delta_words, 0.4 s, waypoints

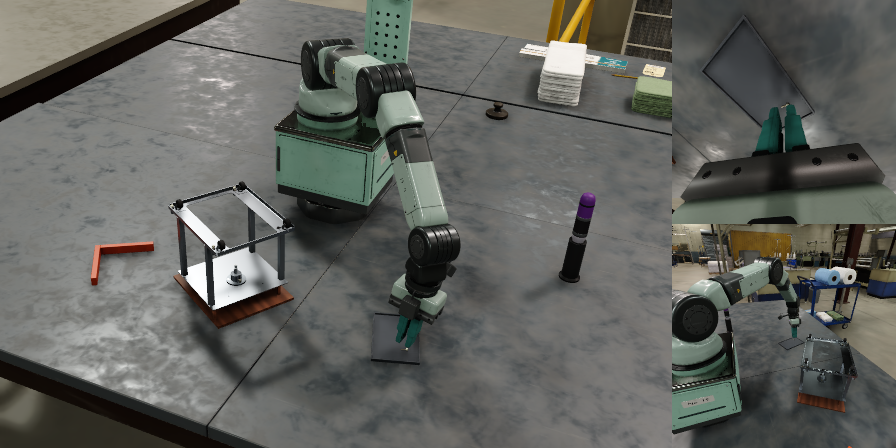R 179 985 1177, -14 99 1, 85 12 -52, 10. Camera 1026, 2 53 85, 100 -4 0

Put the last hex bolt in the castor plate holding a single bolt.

R left 2 down 1 tipnear 8 cw 37 tipleft 13
